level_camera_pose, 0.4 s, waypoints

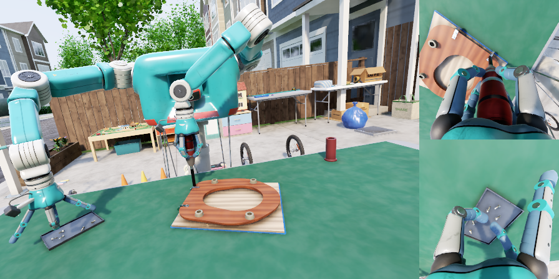R -470 339 535, 2 100 1, -58 0 81, 9, tips 0 -11 111, 94 0 111, 0 11 111, -96 0 109. L -95 230 717, -2 100 1, -92 -2 39, 28, tips 0 23 122, 17 0 122, 0 -18 123, -24 0 122. Base. Camera 382, -3 25 97, 99 12 0
R382585384502600501442500581009t500500500i500500500m500500500r500500500 L476557429498600501408498539028t500500500i500500500m500500500r500500500 B500500500

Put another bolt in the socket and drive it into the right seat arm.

R382585384502600501442500581010i503500497r499500500 L476559429498600501408498539013t500470481i465504473m501536472r541504467
